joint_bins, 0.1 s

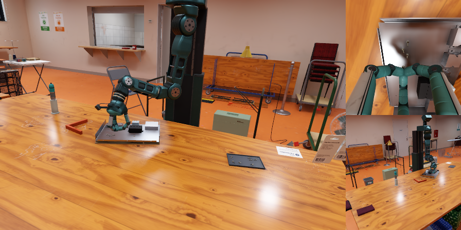R joints 50 3 107 22 -76 147, 346 -260 48, 0 0 -100, -96 28 0, 0, tips 0 -7 137, 8 4 137, -7 4 136. Torso joints 686. Base. Camera 1263 180 494, -93 -17 -34, -19 98 5

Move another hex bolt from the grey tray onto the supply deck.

128 128 127 128 129 128 0 128 128 128 128 128 128 128 128 128 128 128 128 128
